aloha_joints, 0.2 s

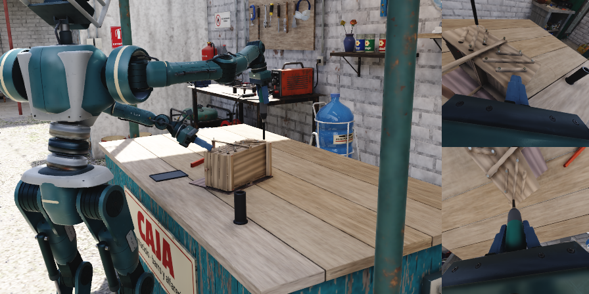R joints 88 44 -71 44 -111 94 -134, 602 -487 331, 11 -13 -99, 74 67 0, 32. L joints 66 -12 -102 62 -94 12 -17, 422 -312 169, 12 -88 -47, -99 -13 -1, 0. Torso joints 469. Base. Camera -1197 -972 599, 91 34 -24, 35 -94 -3
[1.146, -0.206, -1.773, 1.076, -1.634, 0.212, -0.292, 0.00, 1.540, 0.775, -1.243, 0.775, -1.936, 1.648, -2.347, 0.29, 0.469, 0.000, 0.000, 0.000]

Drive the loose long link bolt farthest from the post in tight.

[1.145, -0.206, -1.774, 1.074, -1.633, 0.214, -0.294, 0.00, 1.536, 0.792, -1.237, 0.787, -1.909, 1.631, -2.509, 0.00, 0.469, 0.000, 0.000, 0.000]
